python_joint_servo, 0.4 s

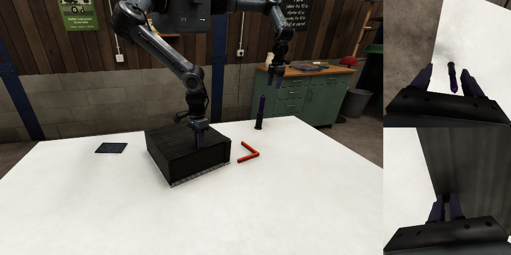R joints 68 44 -113 85 -46 -16 49, 456 -302 144, 10 -1 -100, -98 19 -10, 17. L joints 91 60 -123 104 -58 -7 16, 414 371 267, 0 0 -100, 91 -42 0, 68. Torso joints 639. Base. Camera 958 -766 581, -68 57 -46, 65 76 -2
right.servo_j([1.183, 0.770, -1.970, 1.481, -0.801, -0.286, 0.857])
right.gripper.move(0.017)
left.servo_j([1.582, 1.051, -2.154, 1.812, -1.009, -0.128, 0.285])
left.gripper.move(0.068)
torso.move(0.639)
base.move(0.000, 0.000, 0.000)

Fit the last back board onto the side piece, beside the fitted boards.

right.servo_j([1.184, 0.738, -1.961, 1.414, -0.855, -0.204, 0.850])
right.gripper.move(0.000)
left.servo_j([1.582, 1.051, -2.154, 1.813, -1.009, -0.128, 0.286])
